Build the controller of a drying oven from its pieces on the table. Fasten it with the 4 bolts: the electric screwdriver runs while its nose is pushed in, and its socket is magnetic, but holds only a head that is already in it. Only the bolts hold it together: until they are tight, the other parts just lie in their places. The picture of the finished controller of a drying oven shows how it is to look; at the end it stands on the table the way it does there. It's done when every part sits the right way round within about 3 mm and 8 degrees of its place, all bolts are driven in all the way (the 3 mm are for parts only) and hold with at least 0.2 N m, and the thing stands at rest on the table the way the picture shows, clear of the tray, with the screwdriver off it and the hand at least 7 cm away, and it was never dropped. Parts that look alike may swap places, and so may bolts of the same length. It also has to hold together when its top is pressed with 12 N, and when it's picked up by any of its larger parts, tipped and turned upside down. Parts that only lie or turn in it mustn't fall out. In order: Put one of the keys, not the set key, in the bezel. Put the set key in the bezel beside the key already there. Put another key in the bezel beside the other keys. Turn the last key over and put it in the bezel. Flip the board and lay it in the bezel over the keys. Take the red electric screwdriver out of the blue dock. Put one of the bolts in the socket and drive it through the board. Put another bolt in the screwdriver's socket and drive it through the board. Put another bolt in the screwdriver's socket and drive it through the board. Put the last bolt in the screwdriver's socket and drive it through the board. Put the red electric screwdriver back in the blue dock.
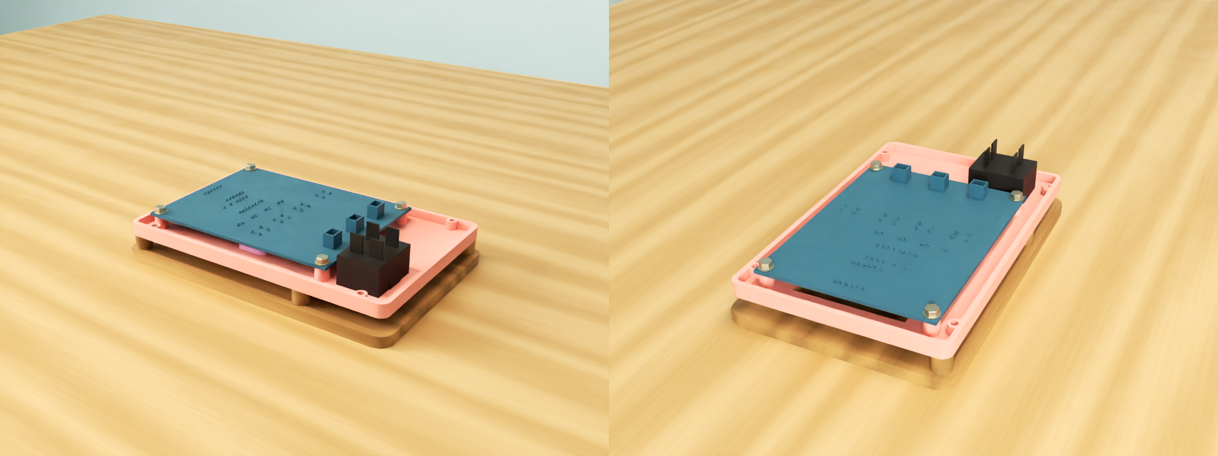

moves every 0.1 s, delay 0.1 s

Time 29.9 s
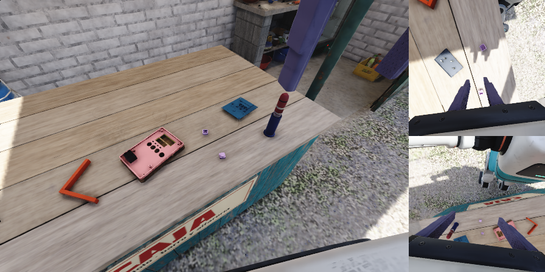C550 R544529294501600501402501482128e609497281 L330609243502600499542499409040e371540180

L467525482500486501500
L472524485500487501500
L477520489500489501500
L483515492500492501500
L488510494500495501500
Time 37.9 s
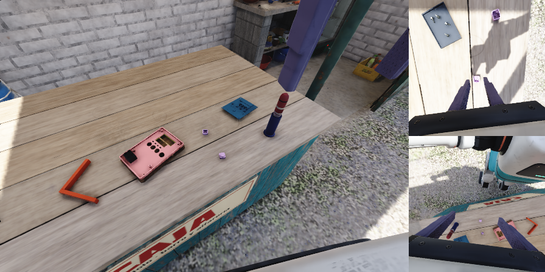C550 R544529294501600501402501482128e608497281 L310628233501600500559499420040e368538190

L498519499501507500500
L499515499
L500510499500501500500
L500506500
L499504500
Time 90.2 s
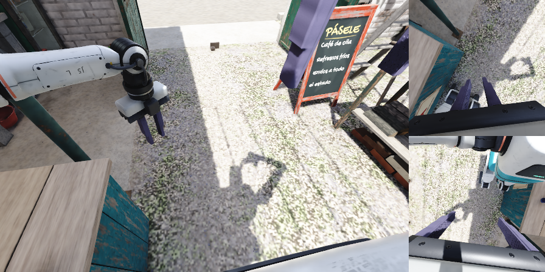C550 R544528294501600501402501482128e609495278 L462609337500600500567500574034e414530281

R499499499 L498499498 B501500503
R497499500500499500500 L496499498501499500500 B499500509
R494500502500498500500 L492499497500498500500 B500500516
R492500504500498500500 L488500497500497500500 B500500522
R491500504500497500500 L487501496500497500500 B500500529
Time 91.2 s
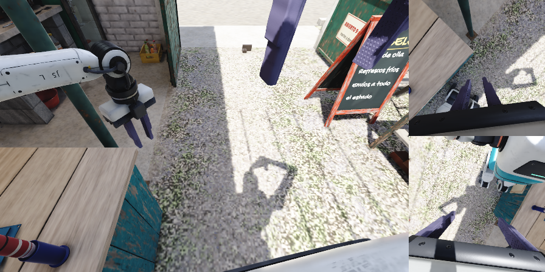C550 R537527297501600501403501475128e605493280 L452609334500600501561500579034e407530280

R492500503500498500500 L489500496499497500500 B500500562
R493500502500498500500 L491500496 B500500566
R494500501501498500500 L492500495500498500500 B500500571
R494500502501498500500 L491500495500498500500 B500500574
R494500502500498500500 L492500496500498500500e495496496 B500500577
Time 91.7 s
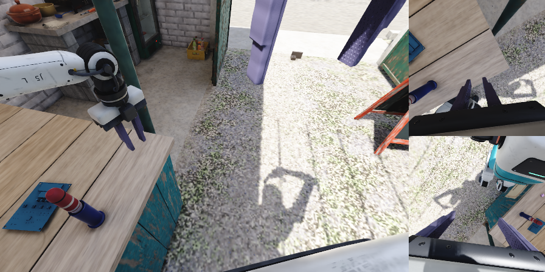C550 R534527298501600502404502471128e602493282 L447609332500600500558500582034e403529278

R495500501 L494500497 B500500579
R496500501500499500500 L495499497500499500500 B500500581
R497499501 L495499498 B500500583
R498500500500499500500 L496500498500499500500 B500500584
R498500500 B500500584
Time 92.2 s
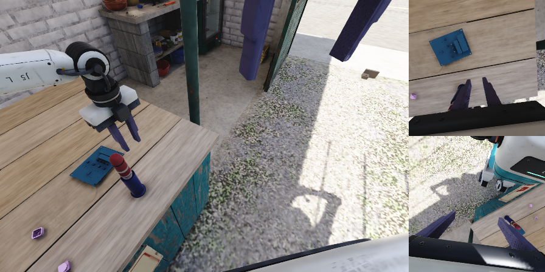C550 R531526299501600501405502469128e600492283 L444608330500600501556499583034e400527276

L499500499 B500500583
R500500500 L500500500 B500500582
R501500500 L501500500 B500500581
R502500499 L502500501 B500500579
R503500499 L503500501 B500500577
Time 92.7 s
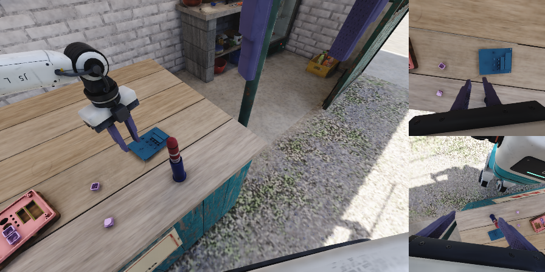C550 R531526299501600501405502468128e600492283 L443608330501600500556499583034e399527276

R503500499500501500500 L504500502500501501500 B500500574
R504500499 L505500502500502501500 B500500570
R505500499500502500500 L506500503 B500500566
R505500498 L508500503499502500500 B500500562
R506500498501502500500 L508500504 B500500557
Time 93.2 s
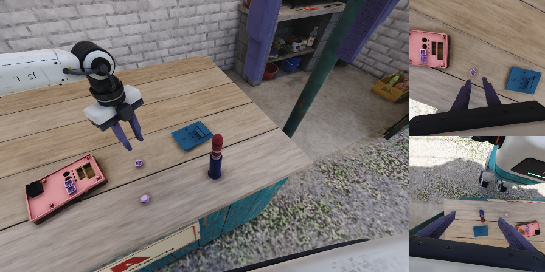C550 R533526298501600501404502470128e601492283 L446608331500600500557500582034e401527277

R507500498501502500500 L508500504500502500500 B500500552
R507500498500502501500 L510500504501502500500 B500500546
R507500498500502501500 L510500505501502500500 B500500541
R508500497500503500500 L511500505500503500500 B500500535
R508500497500503500500 L512500505500503500500 B500500528
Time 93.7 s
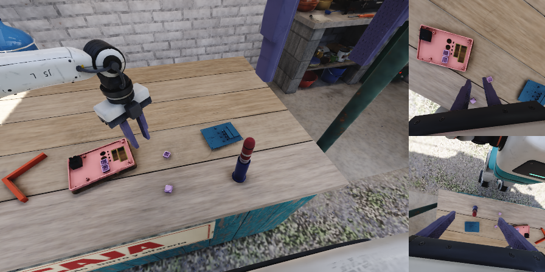C550 R537526297501600502403501474128e603493282 L451608334500600500561500580034e405528278

R509500497500503500500 L513500505500503500500 B500500521
R510500496500503500500e508499495 L514500505500503500500 B500500515
R509500496500503500500 L513500505500503500500 B500500508
R509500496499503500500 L513500505500503500500
R508501497499502500500 L512500504500503500500
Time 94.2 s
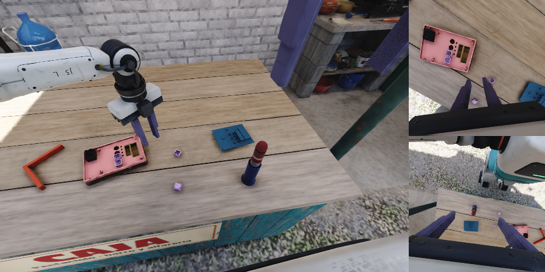C550 R542527295501600502402501480128e607495281 L458609336500600500565500576034e410529280

R506500498500502500500 L508499503
L504500502
R501500499
hold
hold
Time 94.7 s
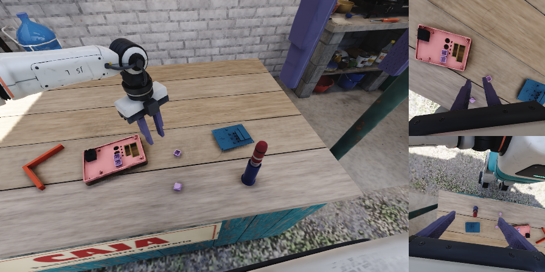C550 R544527294501600501402501482128e609496280 L461609337500600500567500574034e414530282

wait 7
L501501500
L503502501500498500500
L506504501500496500506
L510508502500493500500
L515513503500490500500
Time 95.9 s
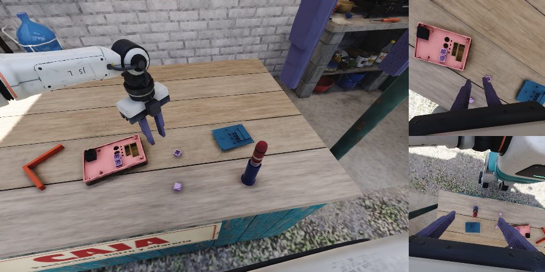C550 R544527294501600501402501482128e609496280 L463610338500600500564500576034e415530282

L519518503500488500500
L521520503500487500500
L520519504500487500500
L516516504500489500500
L511512503500492500500
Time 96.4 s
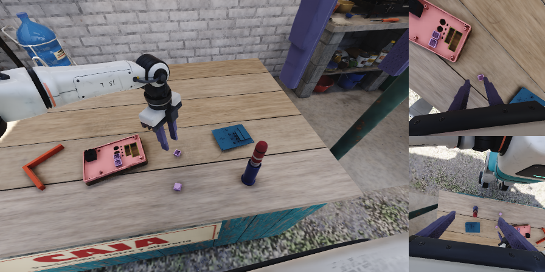C550 R544527294501600501402501482128e609496280 L472619339500600499546500589040e424535286

L507508502501495500500
L503503501501498500500
hold
L500500500
hold
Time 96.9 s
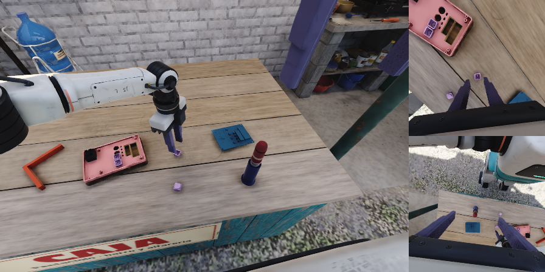C550 R544527294501600501402501482128e609496280 L476623340500600500538500592040e428538286

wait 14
L500502500
L500505501
L499509501
L499514500
L499517500
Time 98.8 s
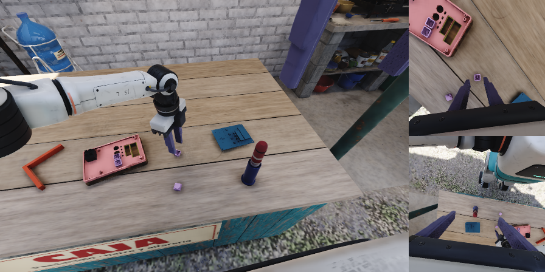C550 R544527294501600501402501482128e609496280 L476625340500600500538500592040e428539286

L500518500
L501517500
L500513501
L500509501
L501506500
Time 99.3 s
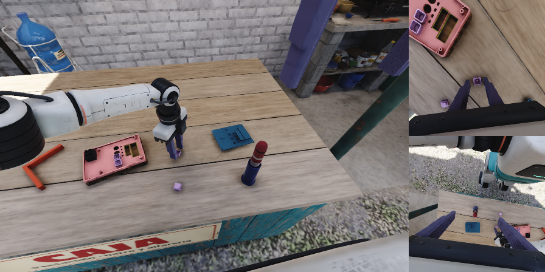C550 R544527294501600501402501482128e609496280 L476634340500600500538500592040e430544286

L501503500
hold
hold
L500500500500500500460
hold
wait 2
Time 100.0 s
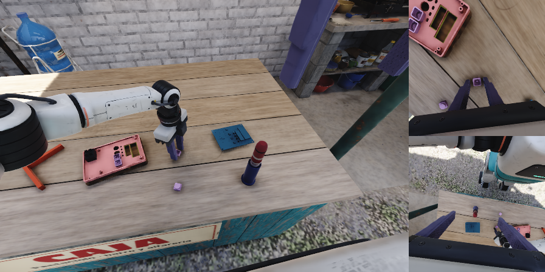C550 R544527294501600501402501482128e609496280 L476635340500600500538500592037e431545286

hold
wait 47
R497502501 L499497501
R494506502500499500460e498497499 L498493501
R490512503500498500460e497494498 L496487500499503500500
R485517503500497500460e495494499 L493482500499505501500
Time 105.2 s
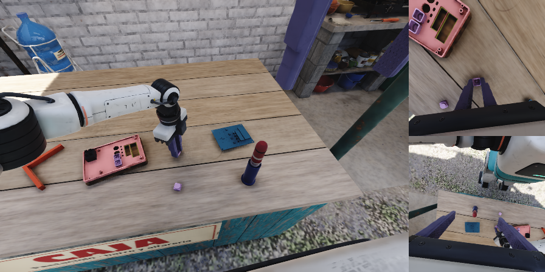C550 R543529294501600501402501482128e608495280 L475634341500600500538500592022e430544286

R480524504500497500460 L485477500499507502500
R475531505500496500460 L476474498499510502500
R471537505500495500460e485503516 L467473498498513502500
R469540504500495501460 L460476498497515503500
R470541505500495501500 L454481499497517504500
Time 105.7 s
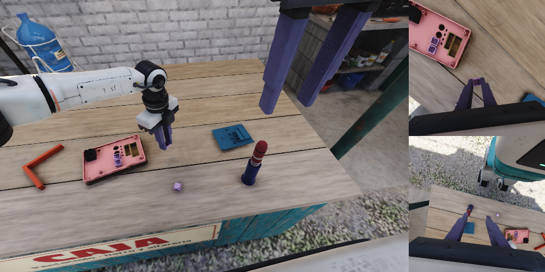C550 R531543297502600501403502475045e602494285 L465621340497600499553503585022e422536285

R472542507500495501500e480508519 L450487499497517504500
R472541508500495501500 L447494500496517503500
R471540508501495501500e475516521 L447501499496517503500
R470539506501495501500 L452509498496516503500
R469538503500495501500 L458514497497515503500
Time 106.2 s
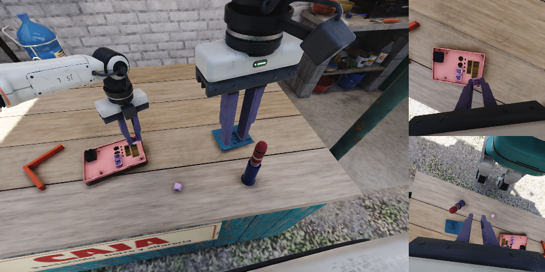C550 R515566301501600501406502465025e589500296 L438616341490599495577511563022e409533280

R470539504500495500500 L466515497497513503500
R471540507500495500500e470515514 L473513498498511502500
R473542508501495501500 L482510500498507501500
R474544507501495501500 L490508499499504501500
R474545506500495501500 L496505499500502501500
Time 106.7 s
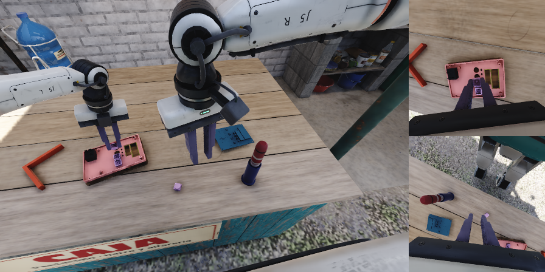C550 R499588304502600501410502456025e572509305 L421622340485599492588516544022e405536278

R474545507500495501500
R476543507501495501500
R478539506501495501500e474521503
R481533505501496501500
R485526505501497501500
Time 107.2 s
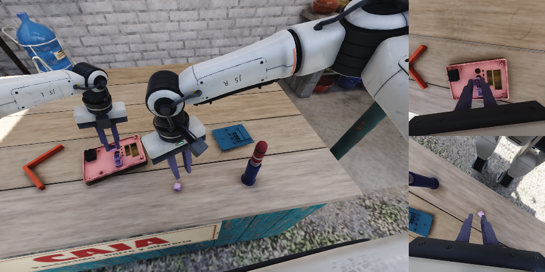C550 R485612307501600501415501448025e557523309 L420624340484598492589517542022e404537277

R491518503
R495512502500499500500
R497506501
R499502500
hold
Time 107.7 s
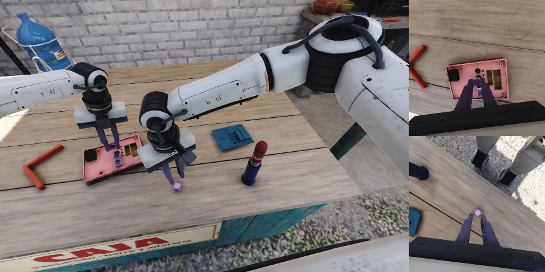C550 R480621308501600501417502445025e551529309 L420623340484598492589517542022e404537277

hold
hold
hold
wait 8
L500503501
L500506501
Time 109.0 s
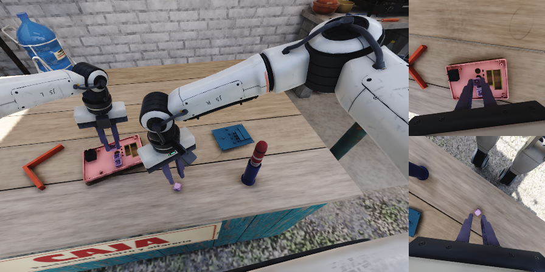C550 R480621308501600501417501445025e551529309 L420624340484599492589517542022e404537277

L500509500
L500512500
L500511500
L500508500
L500504500
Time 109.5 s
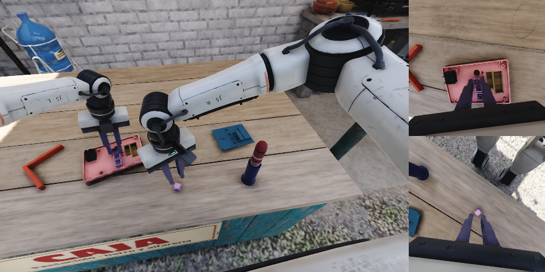C550 R480621308501600501417501445025e551529309 L420629340484598492589517542022e405540278

L500503499
L500502500
L500502500
L501501500
L502501501500501499500
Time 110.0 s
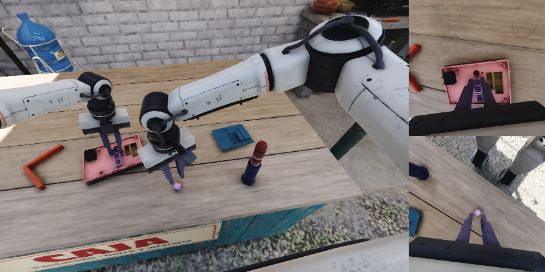C550 R480621308501600501417501445025e551529309 L420630340484598492589517542022e405541278

L501501501501501498500
L501500500502500496500
L500500500503500494500
L499501500503500494500
L499501500502500494500
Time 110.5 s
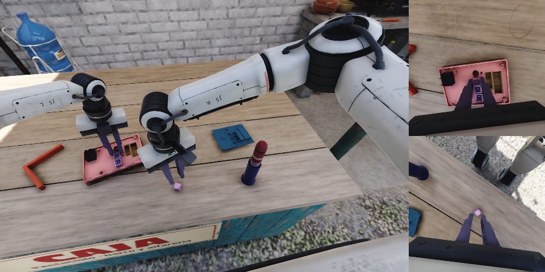C550 R480621308501600501417501445025e551529309 L420630340491600496590510542022e402541276

L500500500502500495500
L500500500502500496500
L499501499502500497500
L499501499501500498500
L500501500500500498500
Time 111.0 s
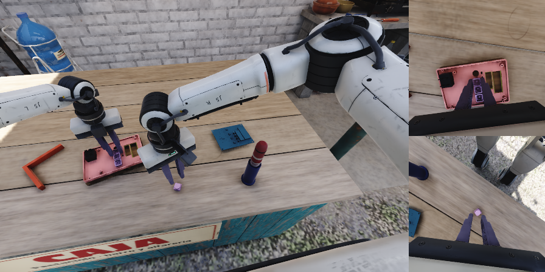C550 R480621308501600501417501445025e551529309 L420631340499600500591501542022e397541273

L500500500500500499500
hold
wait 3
L500500500500500500515
L500500500500500500512
hold
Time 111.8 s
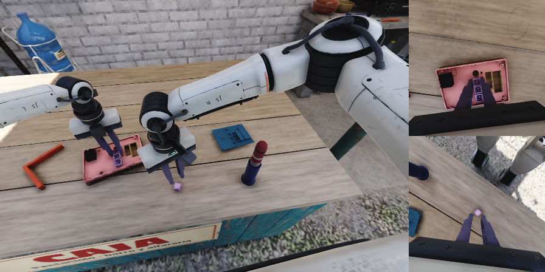C550 R480621308501600501417501445025e551529309 L420631340500600500591500542022e396541272

hold
hold
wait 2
L500500500500500500507
L500497500
L500492500
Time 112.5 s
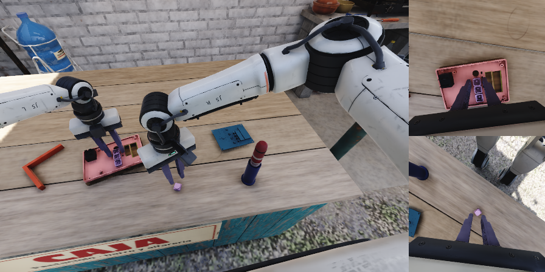C550 R480621308501600501417501445025e551529309 L420631340500600500591500542034e396541272

L500484501
L501477501
L501476500
L500481499
L499489499
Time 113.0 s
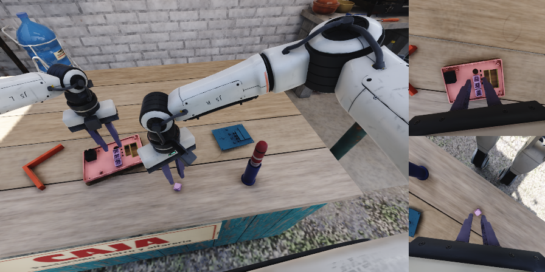C550 R480621308501600501417501445025e551529309 L420622340500600500591500542034e395537271

hold
hold
hold
hold
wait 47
R500503500
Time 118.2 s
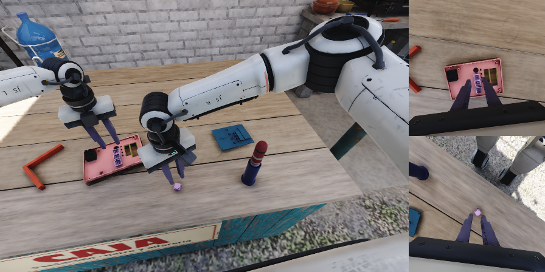C550 R480621308501600501417501445025e551529309 L420619340500600500591500542034e395536271

R499508499
R499514498500501500500
R499518498
R499519498
R499519498500501500500
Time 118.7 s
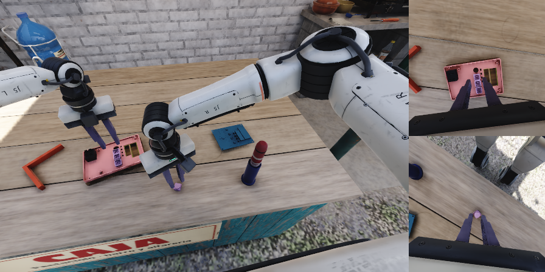C550 R480628308501600501416501445025e549532309 L420619340500600500591500542034e395536271

R499515499
R500511499
R501507500
R501505501
hold
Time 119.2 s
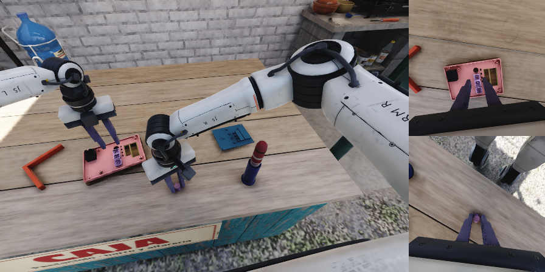C550 R480635307501600501416502446025e548537309 L420619340500600500591500542034e395536271

hold
R500501500500500500475
hold
hold
hold
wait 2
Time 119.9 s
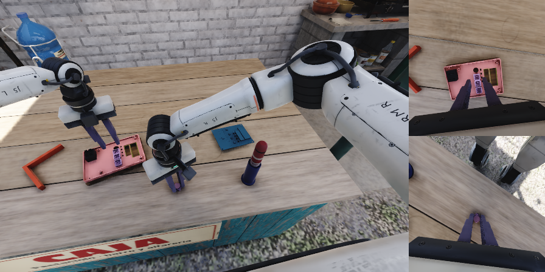C550 R480635307501600501416501446020e548537309 L420619340500600500591500542034e395536271

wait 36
R499499499 L501498500500501499500
R499496499500500501500 L501496499501503497505
R498491500500502503500 L503492498502506495500
R498486501499504505500 L506489497502509492500
R498481502498506508500 L510485496503513489500
